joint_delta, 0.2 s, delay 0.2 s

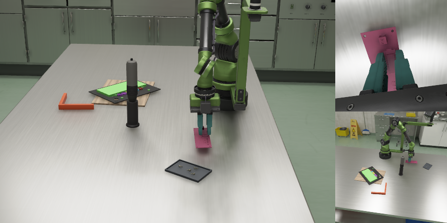R joints -53 25 23 123 -24 41 -18, 92 330 30, -4 0 -100, -100 -5 4, 17. Camera 156 1829 712, 4 -92 -38, -100 -4 1

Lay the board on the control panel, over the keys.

R593447501437517628375498
